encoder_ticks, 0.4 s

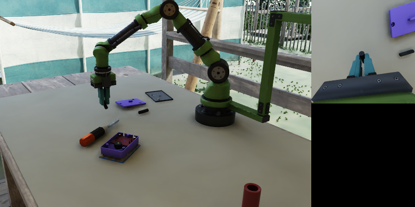R joints 44 37 13 90 -29 64 -131, 384 -277 73, -1 -2 -100, -100 6 1, 13. Camera 923 906 548, -53 -77 -35, -83 56 1
2553,2465,2200,3072,1715,2771,560,13

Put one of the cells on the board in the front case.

2515,2479,2283,3058,1746,2845,473,8
